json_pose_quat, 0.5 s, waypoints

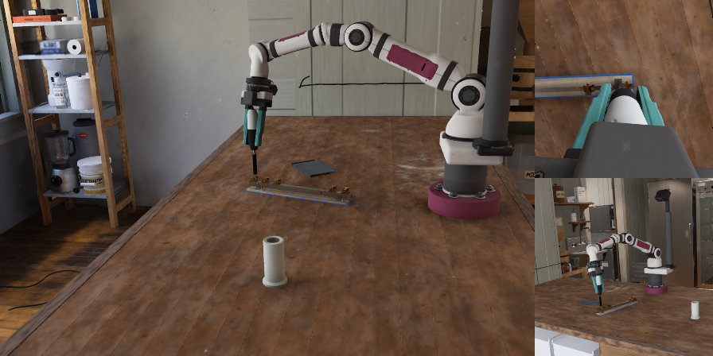R 558 -78 147, 10 23 -97, 91 -41 0, 30. Camera 206 1356 516, 20 -93 -31, -98 -20 -4
{"arm": {"position": [0.558, -0.078, 0.147], "rotation": [0.071, -0.833, -0.539, -0.108], "gripper": 0.030}}

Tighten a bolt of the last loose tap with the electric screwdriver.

{"arm": {"position": [0.555, -0.082, 0.142], "gripper": 0.000}}
